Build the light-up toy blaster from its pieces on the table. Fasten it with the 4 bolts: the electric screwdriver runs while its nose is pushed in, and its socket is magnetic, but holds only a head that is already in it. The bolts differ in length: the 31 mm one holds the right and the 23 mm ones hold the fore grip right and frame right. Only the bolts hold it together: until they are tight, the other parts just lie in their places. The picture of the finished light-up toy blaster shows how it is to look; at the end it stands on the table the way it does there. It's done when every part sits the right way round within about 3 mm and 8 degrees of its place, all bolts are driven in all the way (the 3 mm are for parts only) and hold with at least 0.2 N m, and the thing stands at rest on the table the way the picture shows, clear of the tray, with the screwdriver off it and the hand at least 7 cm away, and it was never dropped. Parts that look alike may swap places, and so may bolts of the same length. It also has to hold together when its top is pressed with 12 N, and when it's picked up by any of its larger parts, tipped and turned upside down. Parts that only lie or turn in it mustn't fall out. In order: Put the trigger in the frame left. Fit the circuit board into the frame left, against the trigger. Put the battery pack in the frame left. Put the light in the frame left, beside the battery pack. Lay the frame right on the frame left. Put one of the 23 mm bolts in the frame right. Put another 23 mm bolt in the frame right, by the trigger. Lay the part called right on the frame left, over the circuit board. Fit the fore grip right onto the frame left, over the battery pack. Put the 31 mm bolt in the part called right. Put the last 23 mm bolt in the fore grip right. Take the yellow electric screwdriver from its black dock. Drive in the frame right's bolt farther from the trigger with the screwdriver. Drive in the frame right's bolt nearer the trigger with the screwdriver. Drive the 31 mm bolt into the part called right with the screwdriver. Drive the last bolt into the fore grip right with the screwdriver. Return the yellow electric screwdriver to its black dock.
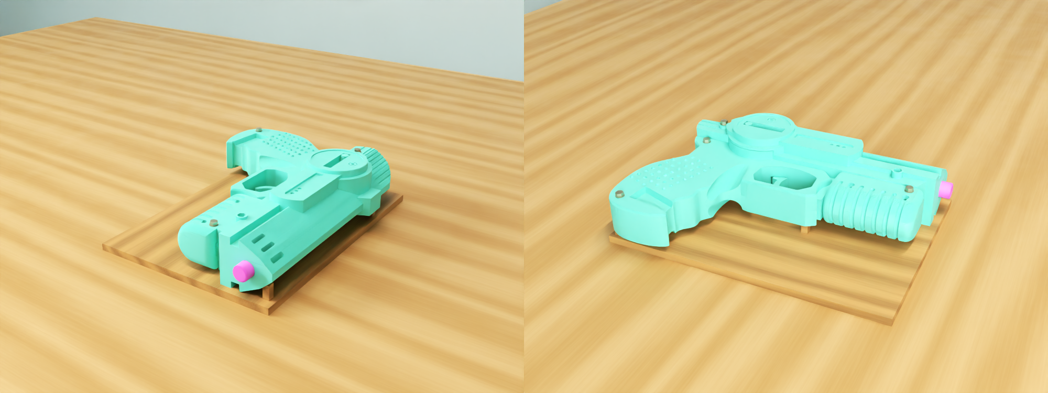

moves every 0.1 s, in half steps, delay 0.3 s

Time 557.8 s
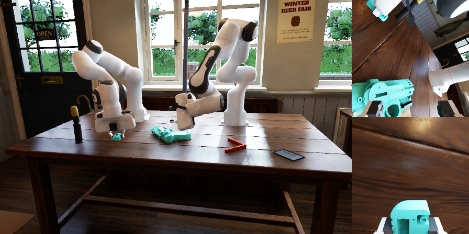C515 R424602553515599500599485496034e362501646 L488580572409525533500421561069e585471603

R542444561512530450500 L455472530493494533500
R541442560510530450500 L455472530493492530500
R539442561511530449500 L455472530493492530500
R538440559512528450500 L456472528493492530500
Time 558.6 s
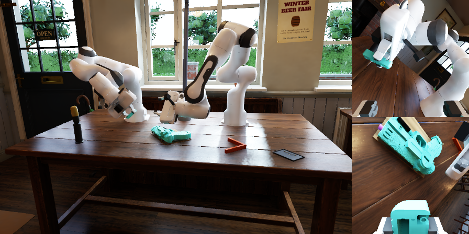C515 R440578578573568492557433452034e344515680 L469568584404485523527435571079e582478596

R520446543510518454500 L458484514499496508500
R516454533510514460500 L467490510
R510466523508510471500 L476492505
R507480515504506482500 L485496504500500500500
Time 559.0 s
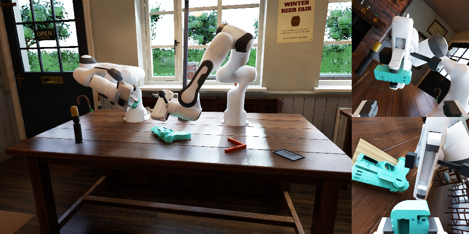C515 R445565588590539483522423440034e341530697 L459564589406474520532440574079e578482593

R503490508
hold
hold
L500500500
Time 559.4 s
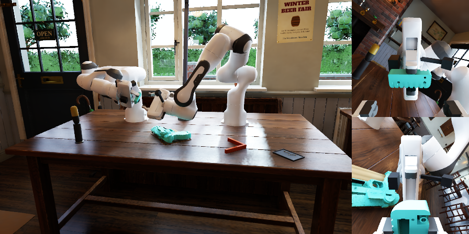C515 R447560592594526479508423436034e342537704 L455563590406474520532441574079e576483593

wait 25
L496498501
L491496502
L484494505
L476492508
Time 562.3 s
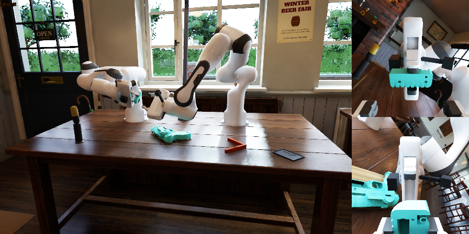C515 R447560592594527480508423436034e342537704 L455563589406474520532441574079e576483593

L470490510498500501500
L469490509
L475492504
L480494503
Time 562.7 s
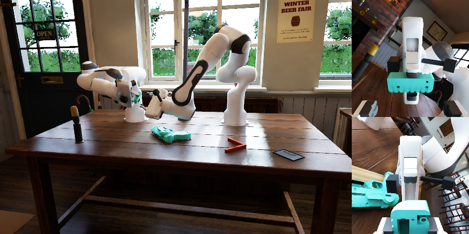C515 R447560592594527480508423436034e342537704 L452562590406474520532441574079e575483593

L487496503
L491498502
hold
hold
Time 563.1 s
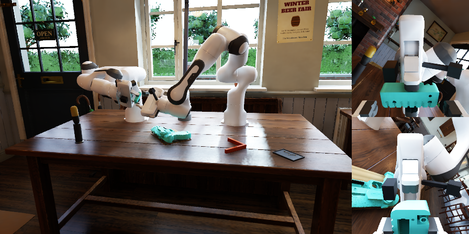C515 R447560592594527480508423436034e342537704 L446560591406473520533441574079e572484593

L500500500500500500460
L500500500500500500460
L500500500500500500460
L500500500500500500490
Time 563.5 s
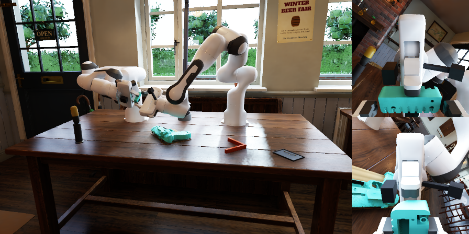C515 R447560592594527480508423436034e342537704 L445560592406474520532441574079e572484593

L500500500500500500490
L500500500500500500490
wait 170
R500500500500500500514
R500500500500500500504
hold
hold
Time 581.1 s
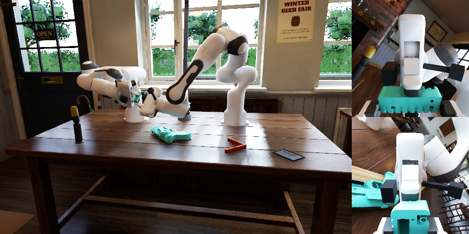C515 R447560592594526480508423436034e342537704 L445560592406474520533441574069e572484593

hold
hold
R496500501500500500505
R490498500e500488507
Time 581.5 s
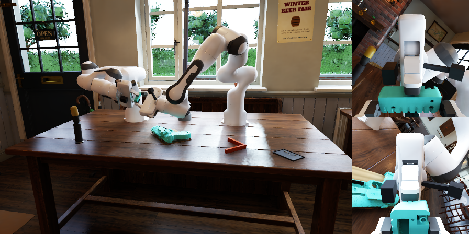C515 R447560592594526480508423436038e342537704 L445560592406474520532441574069e572484593

R483496501e503478513
R475494504
R469492506 L502502506500500493500
R469490506 L505504514499502486500
R474492505 L508504524497504477500
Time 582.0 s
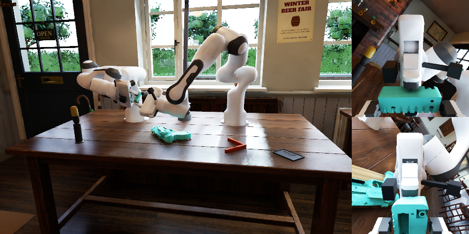C515 R445560592594526480508423436043e342535705 L445560592406474520532441574069e572484593

R481496505 L513508533496506465500
R490498503 L517510545493506455500
L522516549493506448500e506442576
R503502500504500502500 L528520549492506443500
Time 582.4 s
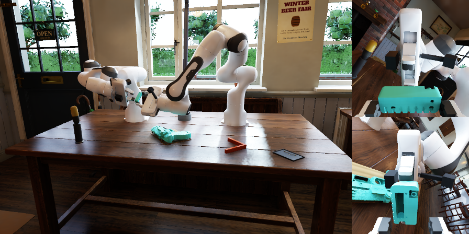C515 R439558593594527480508423436043e344535711 L446561594404483522528439574069e572480597

R510506503508498504500 L534522542492506443500
R520512503513492510500 L538524536490506444500
R530518503521488517500 L539530528489506446500
R541524501530486523500 L540534522488504449500
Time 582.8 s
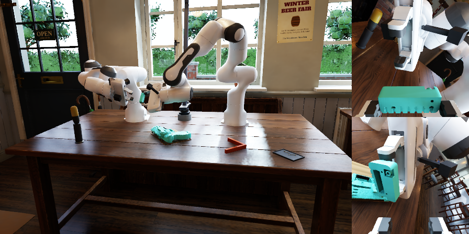C515 R438558593594528480508425435043e344534712 L452564605406523526505436576069e573466616

R550532502535484526500 L538536516488502449500
R555536503537482529500 L536536510488502451500
R555536503538482534500 L535536506487502457500
R554534504537484535500 L531536501488502464500
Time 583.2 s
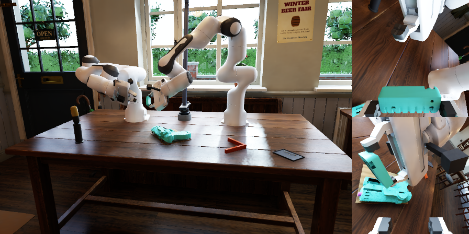C515 R443562594592539492521436426043e342524702 L460570610420554527487442580069e573463624

R552534505535486536500 L527534499489500466500
R546530505531488534500 L525532496489500466500
R541526504527490532500 L525532496488500469500
R531520501521492524500 L526536495488500469500
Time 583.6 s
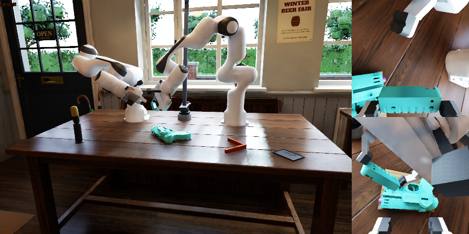C515 R456570595578560520544471415043e349503673 L468578611444580521470457585069e570462629

R523514500513494517500 L525538493487500467500
R512506499507496510500 L526542488485502464500
R506502501 L529548483485502464500
L527552479486500465500
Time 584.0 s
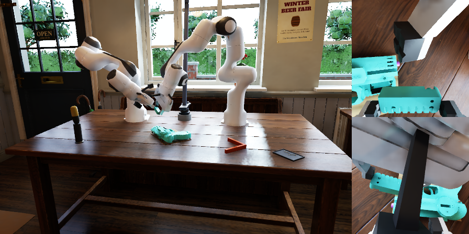C515 R464575596563569536553495415043e357496660 L472584611462591515462470588069e568462631

R500500500 L521552481487500470500
L515546486489500479500
L510538493493500488500
L505528496498500494500
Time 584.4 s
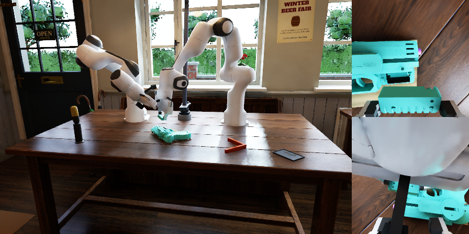C515 R465576596559570540555501416043e359494657 L478594607488599505457490590069e562465632

L500520497
L499512498
hold
hold
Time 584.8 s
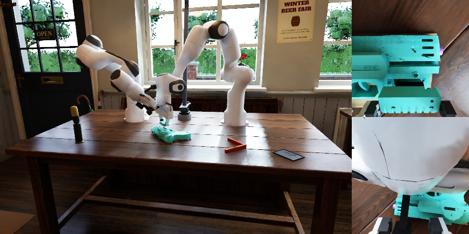C515 R465576595560570539555500416043e359494657 L480603605499600500457500590069e556469630

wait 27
L500502500
L501506502
L501510502497500500500
L500510500
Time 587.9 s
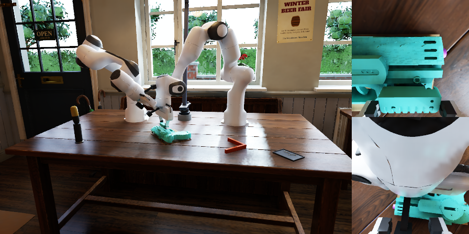C515 R465576595560570539555500416043e359494657 L480604605499600500457499590069e555470629

L500510500496500498500
L500510497
L500508500
L499506498
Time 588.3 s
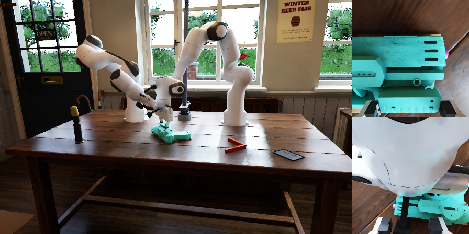C515 R465576595560570539555500416043e359494657 L480606605500600499457501590069e554470630

hold
hold
hold
hold
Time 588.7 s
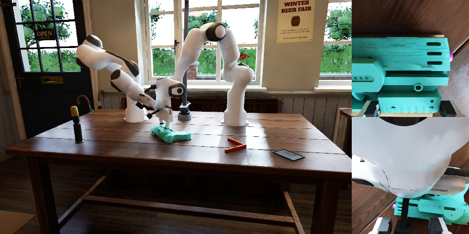C515 R465576595560570539555500416043e359494657 L480607605500600498457502590069e553471629

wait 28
L500502500
hold
L500504500
hold
L500504500
L500504500
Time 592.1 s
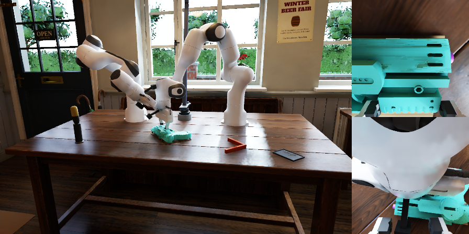C515 R465576595560570539555500416043e359494657 L480608605500600498457502590069e552472629

L500504500
hold
hold
hold
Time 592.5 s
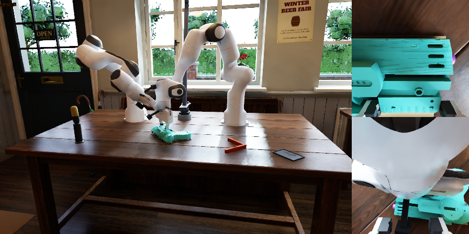C515 R465576595560570539555500416043e359494657 L480609605500600498457502590069e552472629

hold
hold
hold
hold
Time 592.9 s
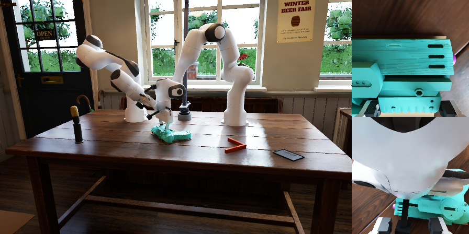C515 R465576595560570539555500416043e359494657 L480609605500600498457502590069e552472629

hold
hold
hold
hold
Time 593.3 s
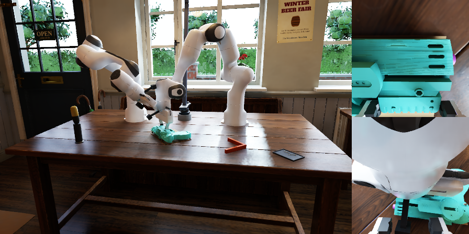C515 R465576595560570539555500416043e359494657 L480609605500600498457502590069e552472629

hold
hold
hold
hold
hold
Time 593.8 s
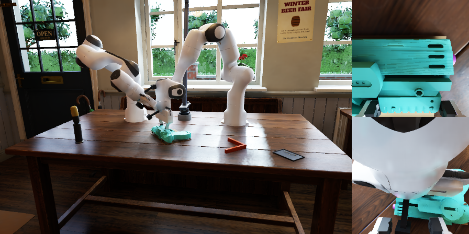C515 R465576595560570539555500416043e359494657 L480609605500600498457502590069e552472629

hold
hold
hold
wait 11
L500502500499500498500
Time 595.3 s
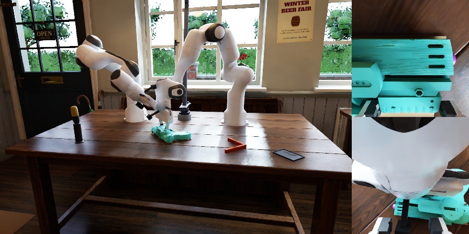C515 R465576595560570539555500416043e359494657 L480609605500600498457502590069e552472629

L500502500499500498514
L500502500500500500507
hold
hold
hold
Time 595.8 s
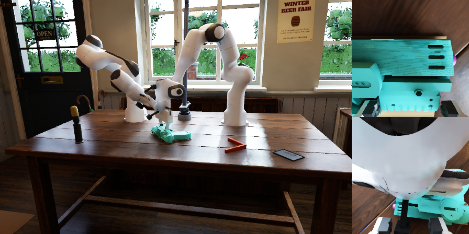C515 R465576595560570539555500416043e359494657 L480609605501600497457503590079e551472629

hold
hold
hold
hold
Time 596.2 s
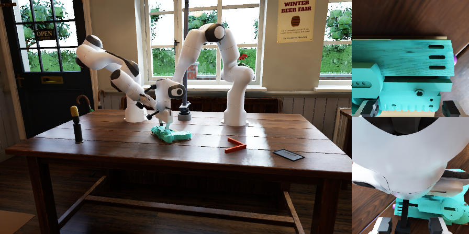C515 R465576595560570539555500416043e359494657 L480609605501600497457503590076e551472629

hold
hold
hold
hold
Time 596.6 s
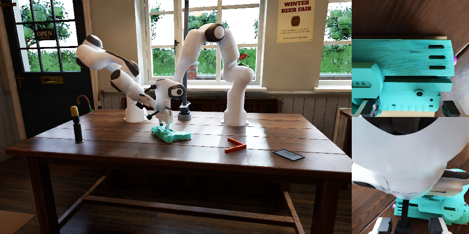C515 R465576595560570539555500416043e359494657 L480609605501600497457503590076e551472629

hold
hold
hold
hold
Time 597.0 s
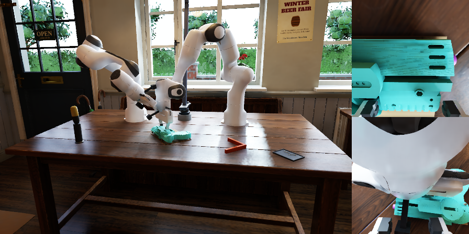C515 R465576595560570539555500416043e359494657 L480609605501600497457503590076e551472629

hold
hold
hold
hold
hold
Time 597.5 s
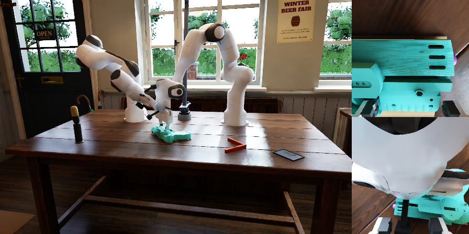C515 R465576595560570539555500416043e359494657 L480609605501600497457503590076e551472629

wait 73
L500498500
L500494500
L500486500
L501480502
L504472499500498500500
L509468496501496502500
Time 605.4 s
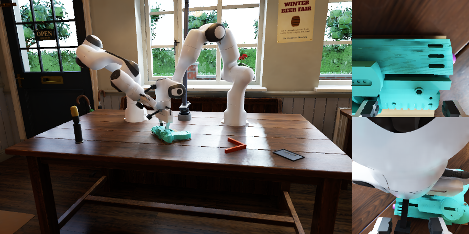C515 R465576595560570539555500416043e359494657 L480608605501600498457503590076e552472629

L523470485502488503500
L541478474504482505500
L562490460504474509500
L579502452507468512500
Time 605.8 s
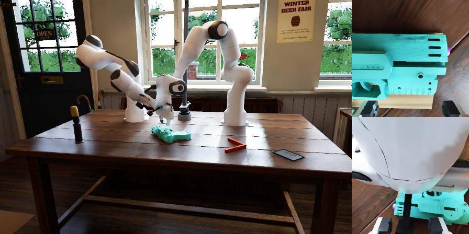C515 R465576595560570539555500416043e359494657 L481602604500600498454502589076e556469631

L590508446510462513500
L594508445510460513500
L596506444511460511500
L595508443511460511500
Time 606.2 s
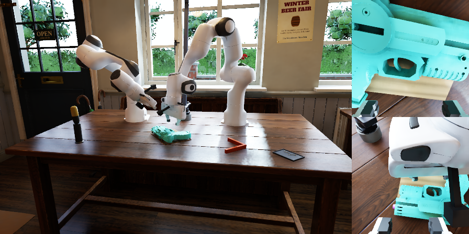C515 R465576596560570539555500416043e359494657 L495601595493600501437494578076e564465630

L593506441513462510500
L593506441514462509500
L593506441514462509500
L593506444516460508495
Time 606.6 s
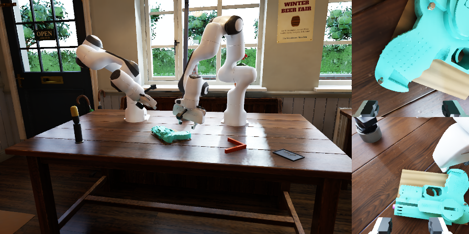C515 R465576595560570539555500416043e359494657 L518602582481598507417480552076e575462624

L591506445516460508500
L591504445519462508474
L593504444519464508500
L595502443519464508464
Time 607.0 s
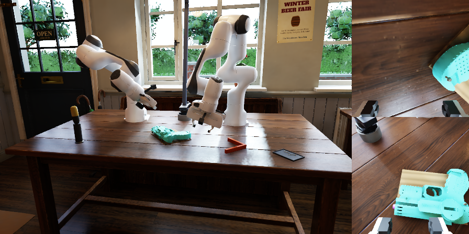C515 R465576595560570539555500416043e359494657 L538604570471595510408470524074e582462619

L593504444520464507500
L592504442522464506476
L591506445523464507500
L593508444523464507500
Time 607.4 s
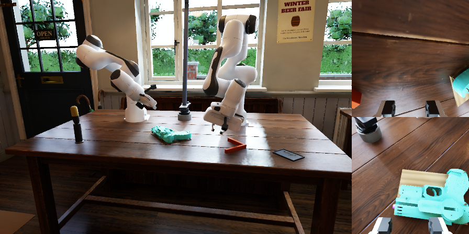C515 R465576595560570539555500416043e359494657 L557604558462591515408462494023e590463614

L595508443525466506500
L595506443525466506500
L593506444525466506500
L592506442526468505500
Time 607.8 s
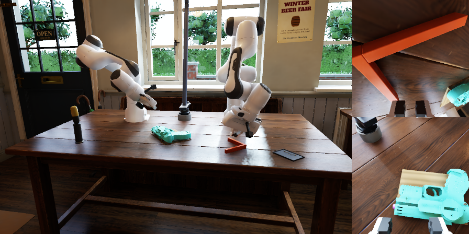C515 R465576595560570539555500416043e359494657 L577606546453586520415462464012e598467606

L592506442526468505500
L593506441528468504500
L592508442529470505500
L591508445529470505500e536560452
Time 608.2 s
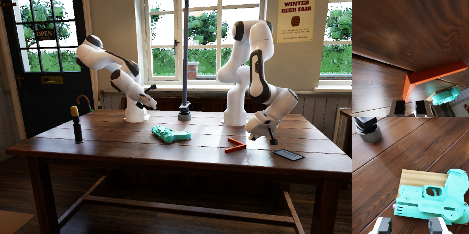C515 R465576595560570539555500416043e359494657 L597607534445580523428469437012e606475597

L593508447529470505500
L591508445530472503500
L586510452528476504500
L571508458524480505500
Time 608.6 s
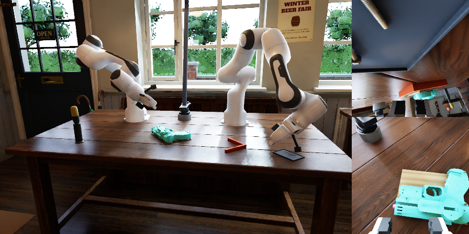C515 R465576595560570539555500416043e359494657 L616608522437573527446483418012e614487587

L553506467517484502500
L535502476511490501500
L516500488
L506502498501498502500
